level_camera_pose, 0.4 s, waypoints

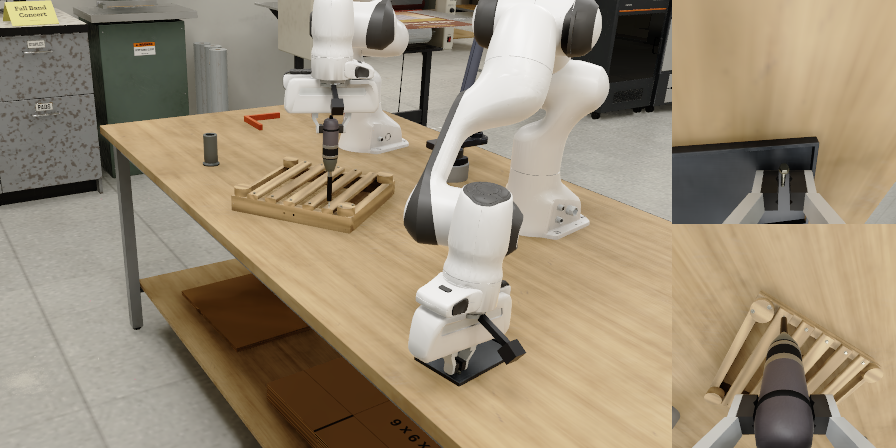R -1 421 1558, 0 100 -1, -99 0 -13, 35. L 204 640 981, -8 99 -7, -76 -11 -64, 7. Camera 658, 1 38 92, 100 -3 0
R500605640500600499401500487035 L551660495492599493424489436007

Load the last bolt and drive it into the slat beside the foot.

R500605640500600499401500487000 L551660495494600495423492436013
